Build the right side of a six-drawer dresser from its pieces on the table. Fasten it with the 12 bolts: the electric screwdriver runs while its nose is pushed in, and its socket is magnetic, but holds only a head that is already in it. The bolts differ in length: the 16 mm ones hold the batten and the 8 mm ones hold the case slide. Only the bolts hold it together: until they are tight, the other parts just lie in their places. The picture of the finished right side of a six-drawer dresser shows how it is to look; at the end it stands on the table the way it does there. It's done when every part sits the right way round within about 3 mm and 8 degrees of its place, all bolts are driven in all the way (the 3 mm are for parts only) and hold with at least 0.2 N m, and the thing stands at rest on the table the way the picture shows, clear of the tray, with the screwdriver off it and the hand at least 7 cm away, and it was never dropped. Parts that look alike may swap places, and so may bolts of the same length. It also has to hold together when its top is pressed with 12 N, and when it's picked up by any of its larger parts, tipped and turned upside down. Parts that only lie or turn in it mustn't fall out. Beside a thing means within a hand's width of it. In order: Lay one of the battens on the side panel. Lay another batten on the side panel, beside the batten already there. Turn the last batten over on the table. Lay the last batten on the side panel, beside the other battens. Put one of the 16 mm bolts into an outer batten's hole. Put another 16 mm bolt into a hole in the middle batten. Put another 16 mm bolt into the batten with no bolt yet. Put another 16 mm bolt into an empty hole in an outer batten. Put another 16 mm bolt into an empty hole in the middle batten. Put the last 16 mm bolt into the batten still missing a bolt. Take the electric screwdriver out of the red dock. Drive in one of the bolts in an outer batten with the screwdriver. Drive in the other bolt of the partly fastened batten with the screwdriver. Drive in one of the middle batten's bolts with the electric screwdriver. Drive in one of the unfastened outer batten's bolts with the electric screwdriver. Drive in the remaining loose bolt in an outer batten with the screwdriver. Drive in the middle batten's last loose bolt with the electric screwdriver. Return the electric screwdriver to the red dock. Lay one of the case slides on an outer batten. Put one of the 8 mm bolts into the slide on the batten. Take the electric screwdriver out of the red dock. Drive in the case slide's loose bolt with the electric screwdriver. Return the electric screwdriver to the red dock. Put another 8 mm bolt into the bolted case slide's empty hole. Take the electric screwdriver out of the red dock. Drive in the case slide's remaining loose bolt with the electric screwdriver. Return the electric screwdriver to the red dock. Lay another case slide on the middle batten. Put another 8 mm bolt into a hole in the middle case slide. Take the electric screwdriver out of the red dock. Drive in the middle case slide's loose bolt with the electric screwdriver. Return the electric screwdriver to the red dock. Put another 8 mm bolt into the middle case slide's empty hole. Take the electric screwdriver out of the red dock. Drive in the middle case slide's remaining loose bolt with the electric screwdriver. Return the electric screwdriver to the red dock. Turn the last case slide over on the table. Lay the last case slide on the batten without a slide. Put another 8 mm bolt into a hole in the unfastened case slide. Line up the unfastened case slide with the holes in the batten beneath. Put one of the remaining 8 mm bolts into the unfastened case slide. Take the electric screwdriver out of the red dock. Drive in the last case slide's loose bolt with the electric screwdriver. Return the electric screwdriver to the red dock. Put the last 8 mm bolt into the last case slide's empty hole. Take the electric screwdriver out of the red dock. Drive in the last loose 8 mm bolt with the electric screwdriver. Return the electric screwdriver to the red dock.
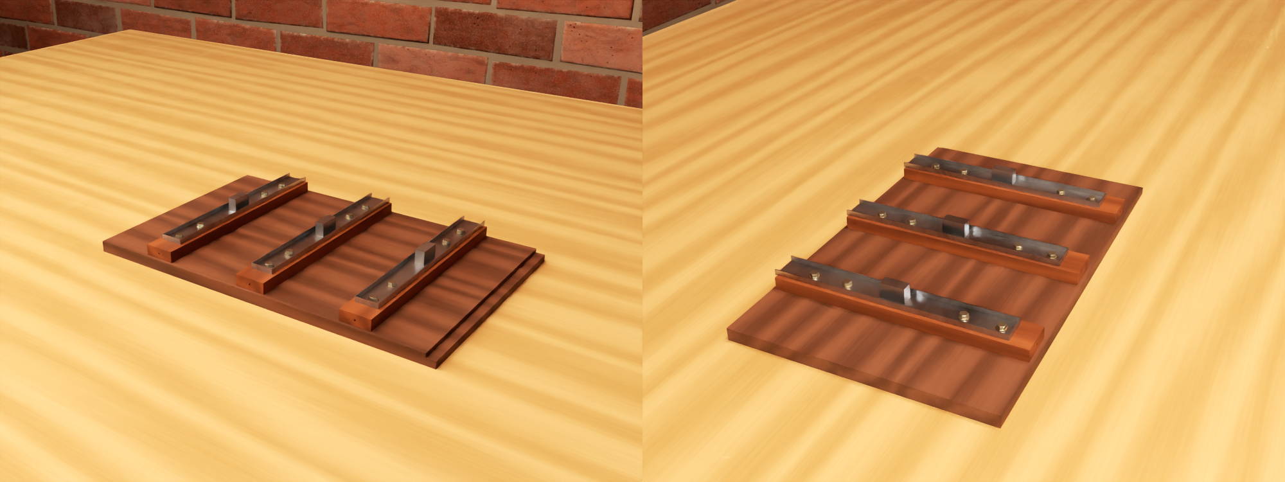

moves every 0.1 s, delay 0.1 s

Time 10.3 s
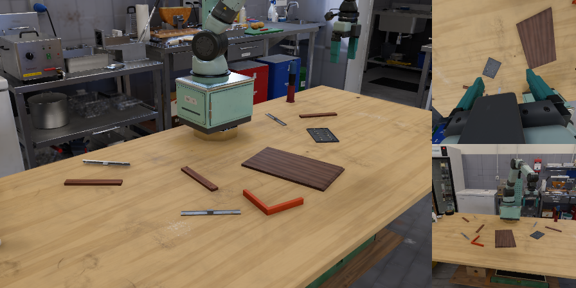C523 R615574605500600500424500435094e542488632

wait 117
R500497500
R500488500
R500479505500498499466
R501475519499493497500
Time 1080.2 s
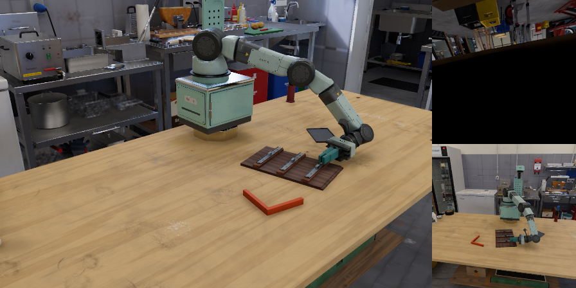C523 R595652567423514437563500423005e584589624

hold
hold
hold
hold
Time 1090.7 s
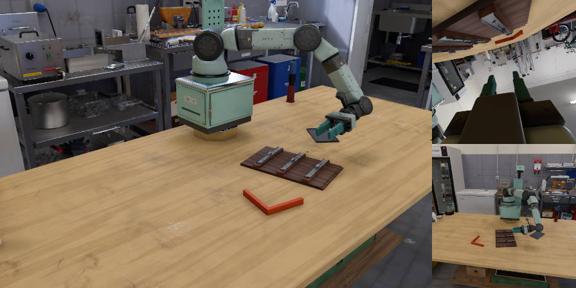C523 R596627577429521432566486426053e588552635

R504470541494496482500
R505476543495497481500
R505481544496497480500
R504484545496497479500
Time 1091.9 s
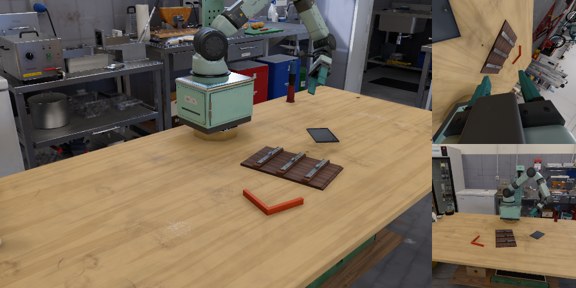C523 R601606637477565427523431431062e563505670

R506493550508505479500
R507494549509506480500
R507495553510506481500
R507497553511507483500
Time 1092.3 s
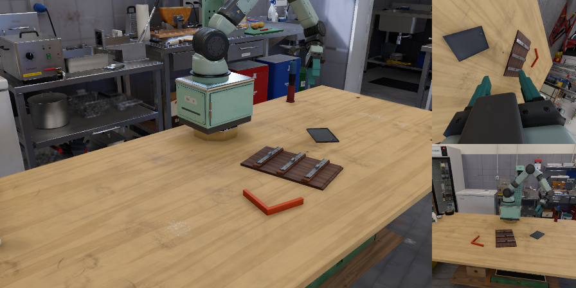C523 R604604660494578438496438422062e555499675

R507498554512508485500
R506499555512508487500
R505500553512508489500
R507500554512508490500
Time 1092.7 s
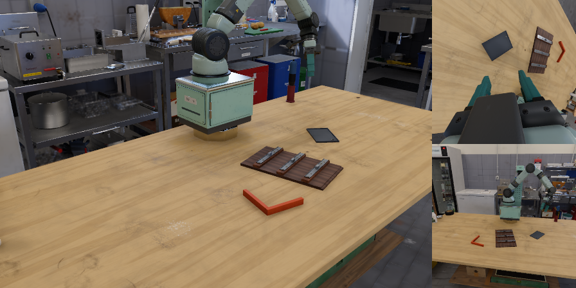C523 R606603683504588453475455414062e551498680

R508500555513509492500
R506499553512509494500
R504497555512509495500
R501497555511508497500
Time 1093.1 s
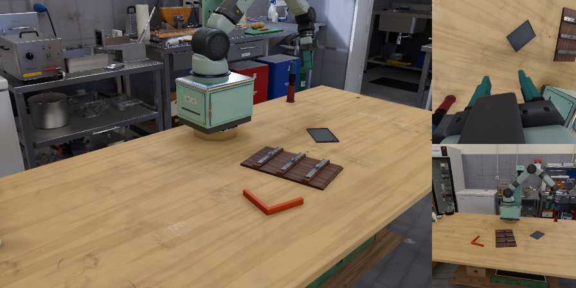C523 R609603704508594467461472412062e551500683

R499497553511508498500
R498498555511509498500
R498499556510509499500
R499500554509508500500
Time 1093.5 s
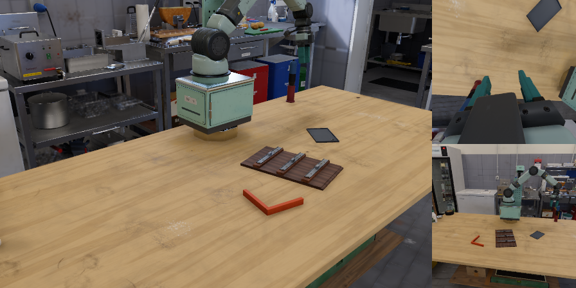C523 R608601731507598483447489416062e552505692

R498500557509507501500
R496499556509507502500
R494500555508508502500
R495502546506507502500
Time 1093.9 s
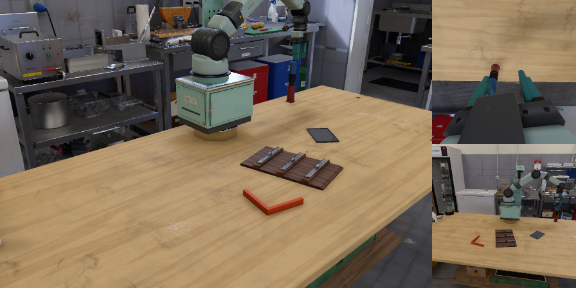C523 R607601753504600493439497421062e553512699

R495504536505505502500
R496507525504503502500
R497508515
R498505507
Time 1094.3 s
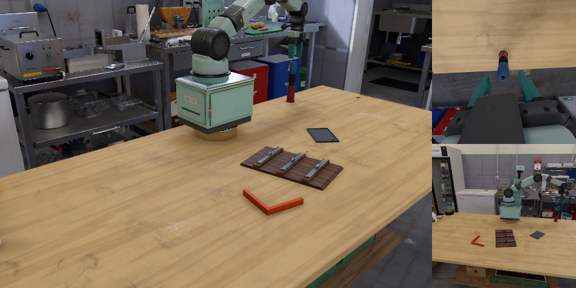C523 R605604767500600499434500425062e555523707

hold
hold
R501500499
hold
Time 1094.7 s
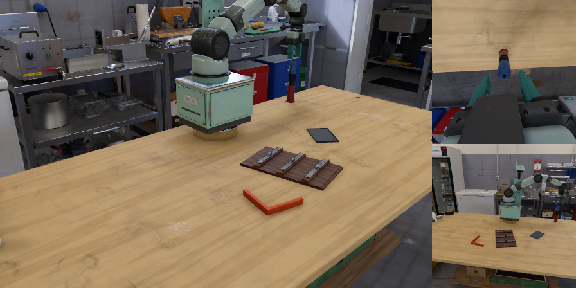C523 R605604768500600500434500425062e555523707

hold
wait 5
R500501500
R499509501500501500500
R498519501500501501500
